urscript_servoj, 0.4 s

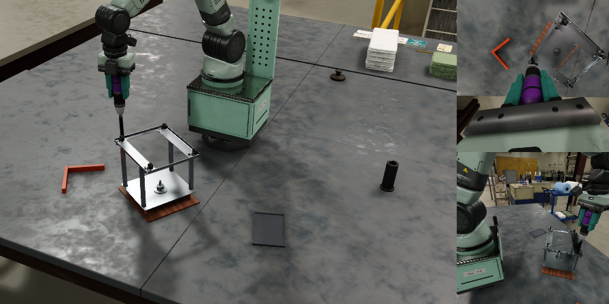R joints 16 22 -4 100 2 58 -32, 441 -177 342, 0 1 -100, -21 98 1, 33. Camera 1627 648 1026, -79 -31 -53, -39 92 4
servoj([0.2728, 0.3813, -0.0664, 1.7497, 0.0359, 1.0118, -0.5619])
rq_move(165)

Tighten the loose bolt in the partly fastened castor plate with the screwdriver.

servoj([0.2671, 0.3653, -0.0681, 1.7266, 0.0291, 1.0481, -0.5536])
rq_move(255)
